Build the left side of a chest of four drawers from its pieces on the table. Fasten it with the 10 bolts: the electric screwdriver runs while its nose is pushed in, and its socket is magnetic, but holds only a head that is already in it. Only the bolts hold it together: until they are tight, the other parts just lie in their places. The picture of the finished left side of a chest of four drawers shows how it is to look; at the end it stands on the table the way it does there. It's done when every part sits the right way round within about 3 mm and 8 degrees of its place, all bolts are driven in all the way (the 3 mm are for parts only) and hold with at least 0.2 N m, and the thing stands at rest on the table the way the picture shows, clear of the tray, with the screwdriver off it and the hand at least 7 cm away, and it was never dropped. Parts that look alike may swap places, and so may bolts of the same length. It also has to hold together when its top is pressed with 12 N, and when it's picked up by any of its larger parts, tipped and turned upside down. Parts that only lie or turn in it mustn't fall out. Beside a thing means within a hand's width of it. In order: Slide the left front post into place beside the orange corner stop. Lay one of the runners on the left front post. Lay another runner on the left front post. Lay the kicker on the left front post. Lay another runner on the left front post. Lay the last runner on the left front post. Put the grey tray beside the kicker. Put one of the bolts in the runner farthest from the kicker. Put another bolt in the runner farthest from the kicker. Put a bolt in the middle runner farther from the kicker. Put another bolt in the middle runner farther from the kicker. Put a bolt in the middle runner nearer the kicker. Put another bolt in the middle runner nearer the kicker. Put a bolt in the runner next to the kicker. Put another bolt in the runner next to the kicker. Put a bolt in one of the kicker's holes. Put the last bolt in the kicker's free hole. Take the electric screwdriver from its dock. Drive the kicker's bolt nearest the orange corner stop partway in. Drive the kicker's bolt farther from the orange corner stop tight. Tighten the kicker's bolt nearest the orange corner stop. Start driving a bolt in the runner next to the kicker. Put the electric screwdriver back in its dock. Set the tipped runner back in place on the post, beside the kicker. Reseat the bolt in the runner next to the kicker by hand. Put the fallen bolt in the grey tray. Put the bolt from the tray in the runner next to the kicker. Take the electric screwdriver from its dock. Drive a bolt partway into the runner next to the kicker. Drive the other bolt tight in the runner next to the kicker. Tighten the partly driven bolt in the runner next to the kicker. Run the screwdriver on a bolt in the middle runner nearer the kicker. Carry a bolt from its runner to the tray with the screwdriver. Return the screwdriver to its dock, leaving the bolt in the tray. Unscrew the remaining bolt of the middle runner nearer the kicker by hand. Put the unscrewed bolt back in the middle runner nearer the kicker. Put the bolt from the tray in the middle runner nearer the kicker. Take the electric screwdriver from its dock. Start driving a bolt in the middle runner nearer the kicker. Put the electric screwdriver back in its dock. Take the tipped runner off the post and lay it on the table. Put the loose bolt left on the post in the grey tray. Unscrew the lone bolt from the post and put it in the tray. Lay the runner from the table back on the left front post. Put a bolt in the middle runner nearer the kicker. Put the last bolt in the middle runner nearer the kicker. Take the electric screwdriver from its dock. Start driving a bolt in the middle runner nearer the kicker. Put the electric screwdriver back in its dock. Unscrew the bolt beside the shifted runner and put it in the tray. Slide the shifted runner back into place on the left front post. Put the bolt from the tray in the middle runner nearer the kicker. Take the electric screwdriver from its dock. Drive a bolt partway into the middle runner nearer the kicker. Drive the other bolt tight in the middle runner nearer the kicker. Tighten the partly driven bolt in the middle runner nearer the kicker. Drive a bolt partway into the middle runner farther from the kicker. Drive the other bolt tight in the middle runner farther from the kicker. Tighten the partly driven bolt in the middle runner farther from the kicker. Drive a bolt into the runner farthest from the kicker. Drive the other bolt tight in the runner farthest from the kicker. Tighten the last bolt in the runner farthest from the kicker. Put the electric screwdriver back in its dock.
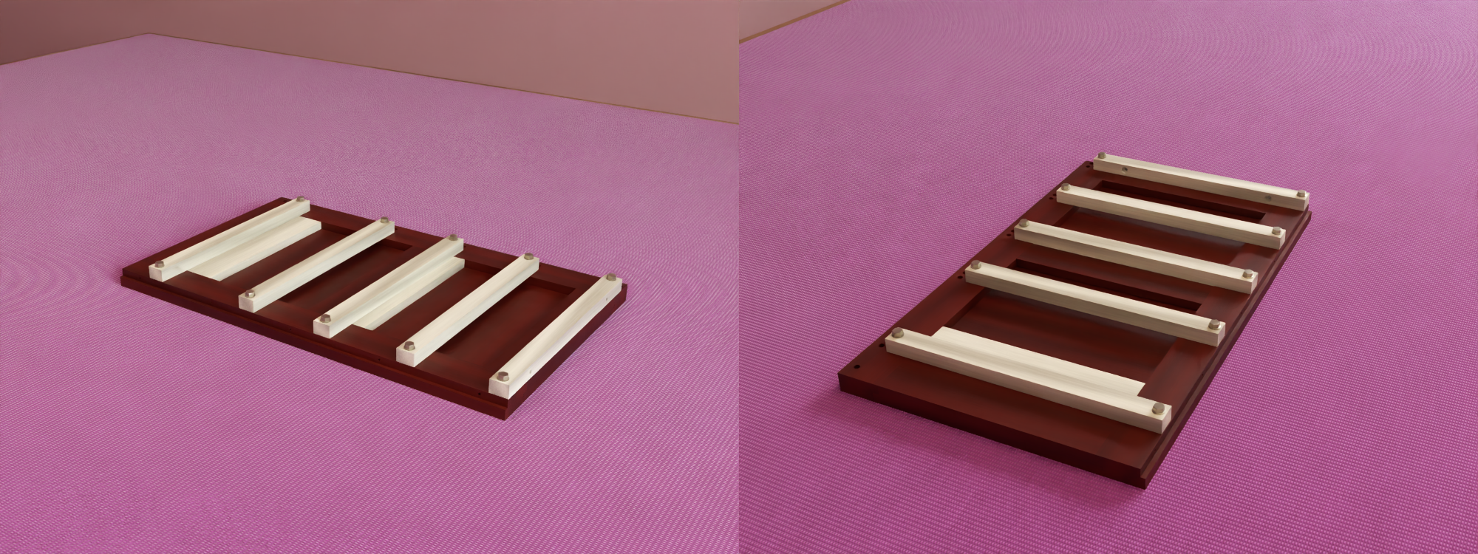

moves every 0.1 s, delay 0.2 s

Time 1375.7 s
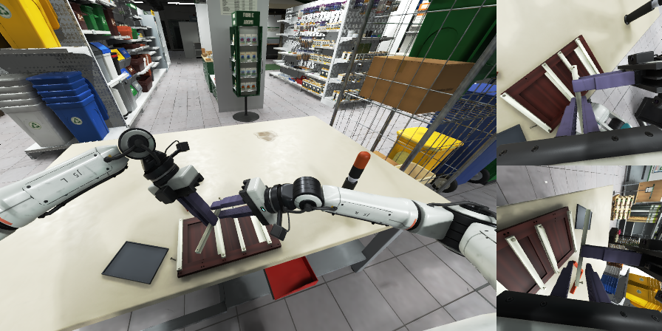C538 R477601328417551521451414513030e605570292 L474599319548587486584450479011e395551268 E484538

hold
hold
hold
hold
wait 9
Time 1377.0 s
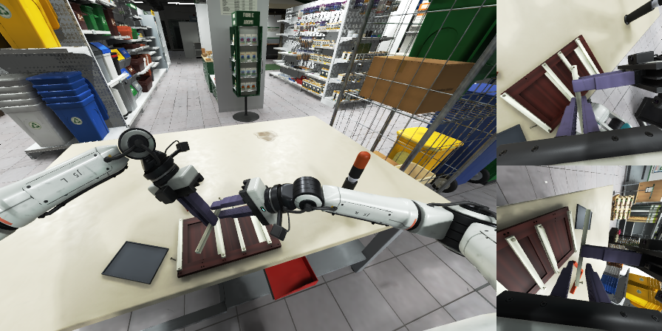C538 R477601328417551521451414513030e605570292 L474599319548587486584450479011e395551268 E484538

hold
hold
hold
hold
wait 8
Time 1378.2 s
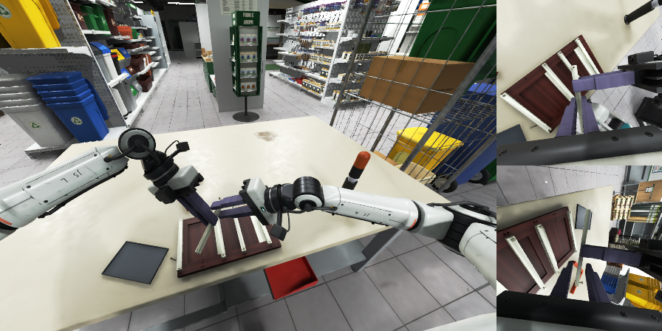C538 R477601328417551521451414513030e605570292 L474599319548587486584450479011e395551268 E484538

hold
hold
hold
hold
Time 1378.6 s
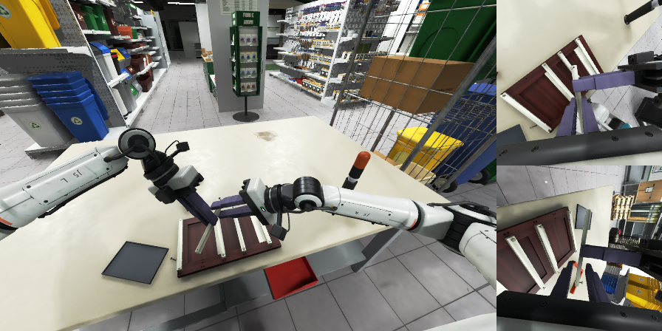C538 R477601328417551521451414513030e605570292 L474599319548587486584450479011e395551268 E484538

hold
hold
hold
hold
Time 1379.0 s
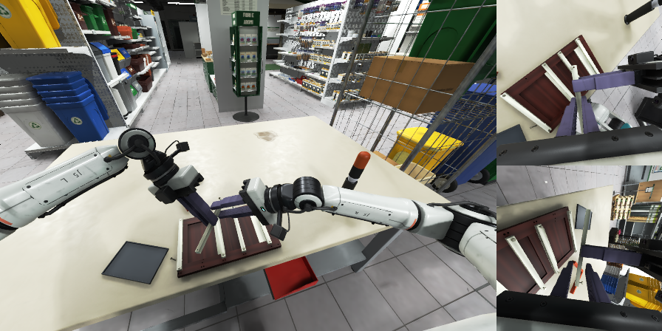C538 R477601328417551521451414513030e605570292 L474599319548587486584450479011e395551268 E484538

hold
hold
hold
hold
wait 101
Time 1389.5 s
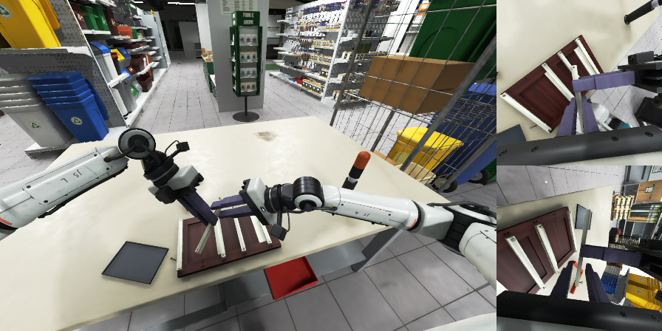C538 R477601328417551521451414513030e605570292 L474599319548587486584450479011e395551268 E484538

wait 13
R502499500
R508495498
R517490496 L499501500
R528486493 L497503501500498503500
R535485490 L495506502499495506500
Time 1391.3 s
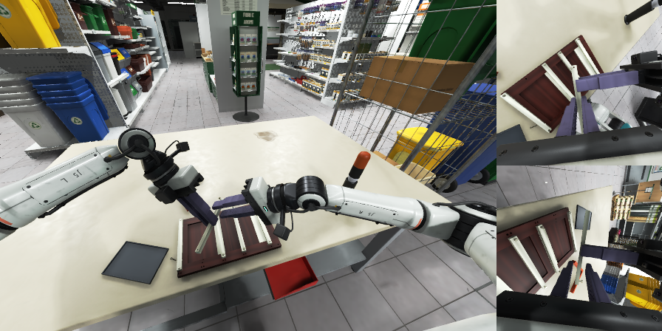C538 R479599328417551521451414513030e606569291 L474599319548586486584450479011e395551268 E484538

R538488490 L493510502498493509500
R536492491 L491513502498491511500
R526495494 L490514503499489512500
R516498496 L489514503499489512500
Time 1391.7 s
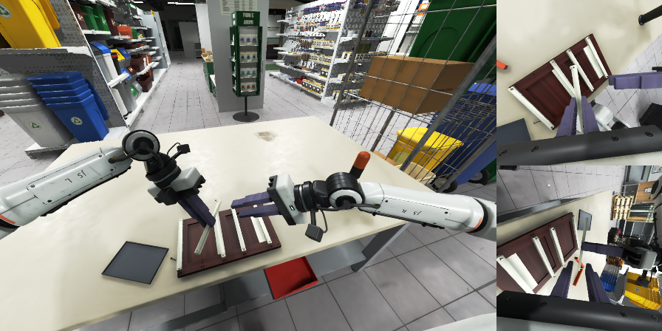C538 R494594324417551521451414513030e619559283 L471602320540591488590458487011e396550269 E484538

R507499498 L488514504499489513500
L488514504500488513500
R500500500 L489514503500488513500
L489514503501488512500
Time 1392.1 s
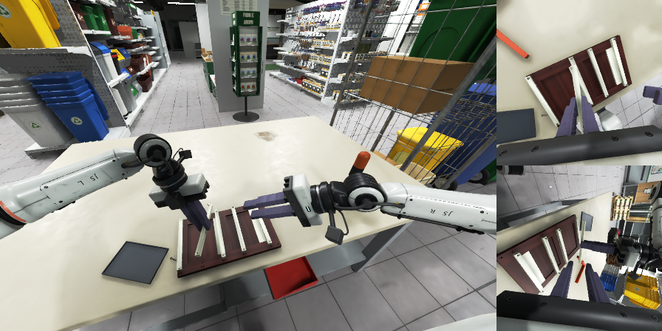C538 R500593322416551521451414513030e625552276 L466608321524597492597476504011e398548271 E484538

L489514504502488512500
L490514503502489511500
L492514502501492508500
L495515501500495505500
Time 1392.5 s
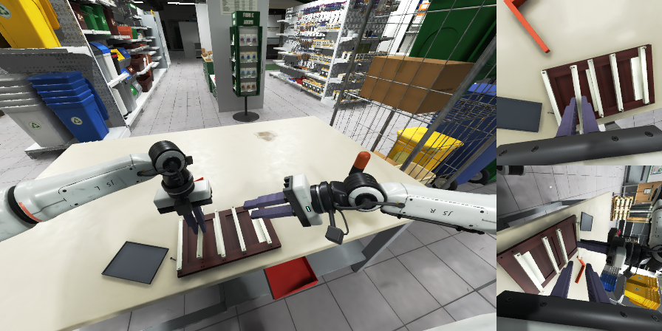C538 R500593322417551521451414513030e625552276 L462614322507600497597494521011e401546273 E484538

L497515500500497503500
L499512500
L501508500
L501505500
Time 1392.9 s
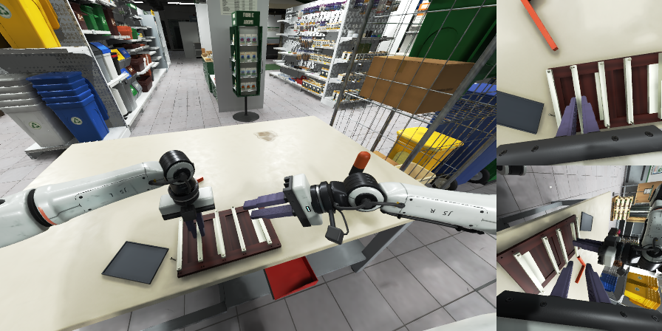C538 R500593322417551521451414513030e625552276 L460621323500600498596500528011e403548274 E484538

hold
L500502500
hold
hold
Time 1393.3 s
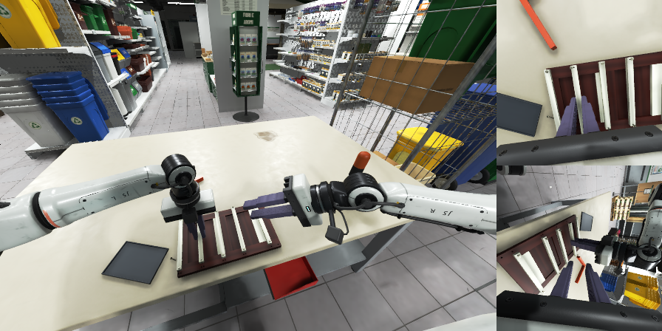C538 R500593322417551521451414513030e625552276 L460622323500600498596500528011e404549274 E484538

hold
hold
hold
hold
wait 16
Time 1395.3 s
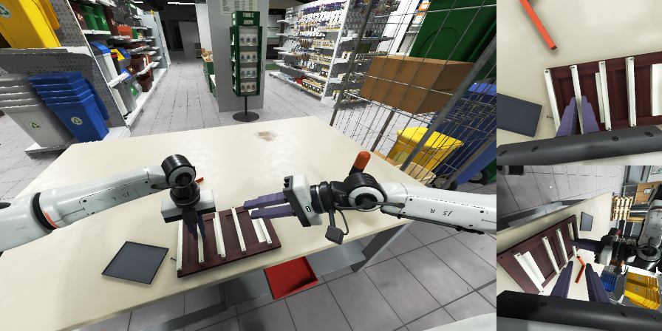C538 R500593322417551521451414513030e625552276 L460623323500600498596500528011e404549274 E484538

hold
hold
hold
hold
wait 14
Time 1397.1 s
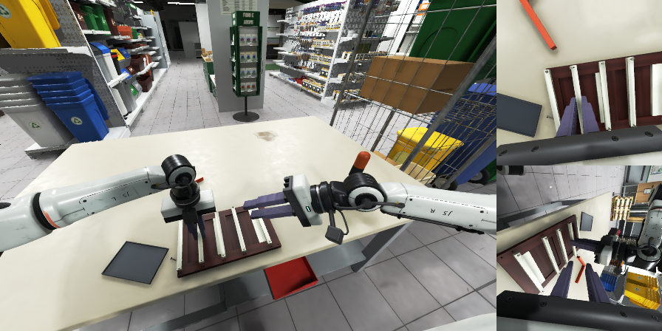C538 R500593322417551521451414513030e625552276 L460623323500600498596500528011e404549274 E484538

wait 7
L500501500
L500502500501500500500
L500503500
L500503500
hold
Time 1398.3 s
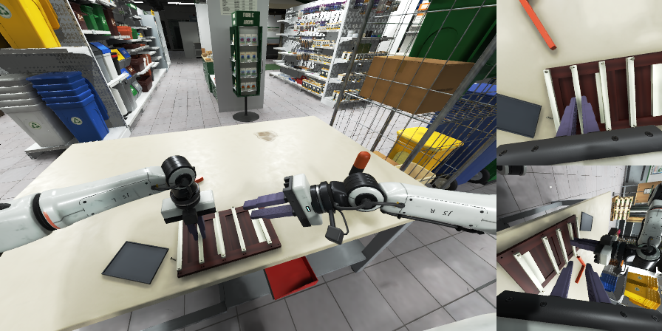C538 R500593322417551521451414513030e625552276 L460623323500600499596500528011e403549274 E484538

L500501501
L500501500
hold
L500501500
L500501500
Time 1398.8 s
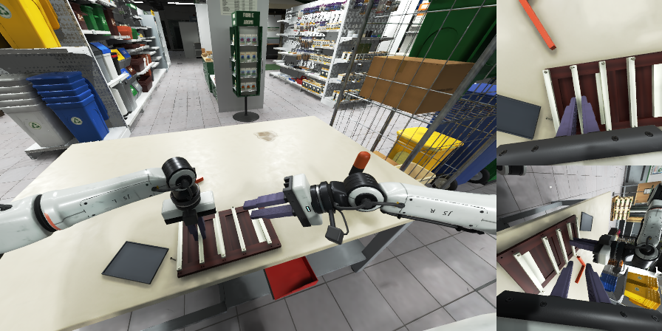C538 R500593322417551521451414513030e625552276 L460624323500600499596500528011e403550274 E484538

L500501500
L500502500
L500503500
hold
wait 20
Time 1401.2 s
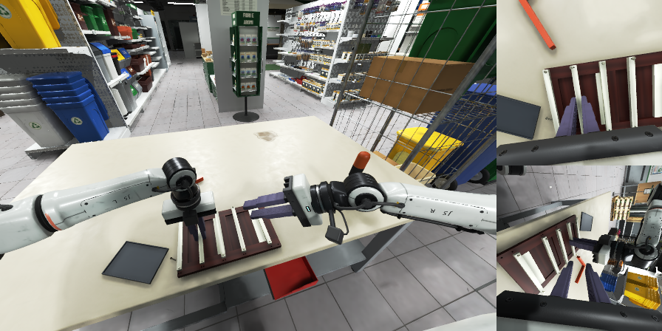C538 R500593322416551521451414513030e625552276 L460624323500600499596500528011e403550274 E484538

hold
hold
hold
hold
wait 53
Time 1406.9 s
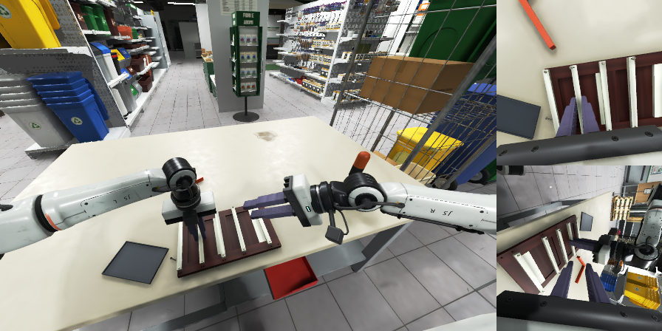C538 R500593322416551521451414513030e625552276 L460624323500600499596500528011e403550274 E484538

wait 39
L500502500
L500501500500500500514
L500500500
hold
hold
L500499500
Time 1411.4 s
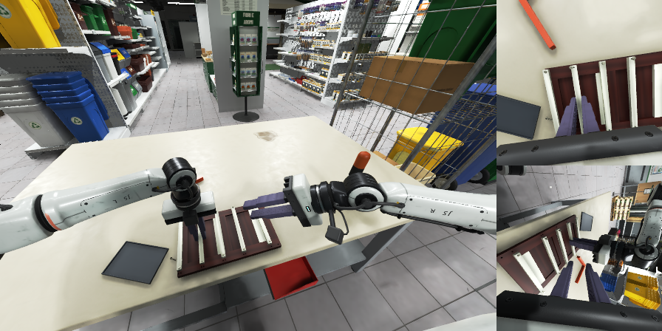C538 R500593322417551521451414513030e625552276 L460624323500600499596500528021e404550274 E484538

L499492500500500499500
L499484501500501499500
L499482502501506498500
L498485504502510497486
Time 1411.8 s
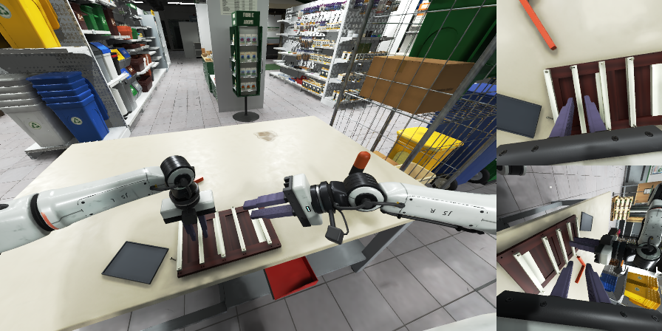C538 R500593322416551521451414513030e625552276 L460622323501600499596499528025e403549274 E484538

L497491506502514495500
R500501500499500500479 L497496507503517494500
R497503500496501500500 L496499507503517494500
R492504501493502500500 L497499507504517494500
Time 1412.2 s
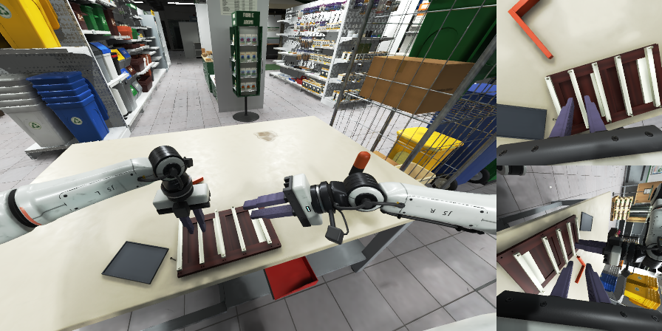C538 R500593322416551521451414513030e625552276 L459617325507600501599493511025e400547273 E484538

R487507502490503500500 L496499507505517494500
R483510502486504500500 L496499506505518494500
R481512502483504499500 L497499507505517494500
R480512503483504499500 L497499507505517494500
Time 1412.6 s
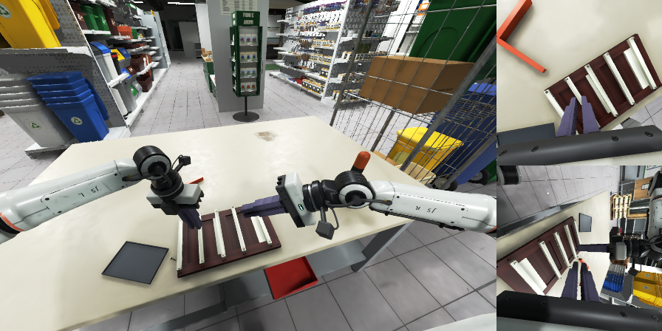C538 R496595322417553517452416526007e622555280 L458616328517599505597484484011e396548269 E484538

R480512502483505499500 L496500507506517494500
R481513502483506499500 L496500507507517494500
R480512502483506498500 L496499507507517495500
R480512502483505498500 L497499507508516495500
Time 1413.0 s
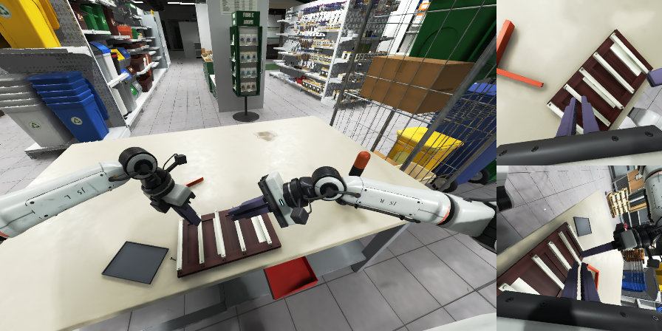C538 R488601323418557508454427550007e613563288 L456616331527596507588478458011e392550266 E484538

R480512503483505498500 L496499507508516495500
R480512503484506497500 L496500507508516495500
R480512503484506496500 L496500507509516495500
R481512502484506496500 L496500507510516495500
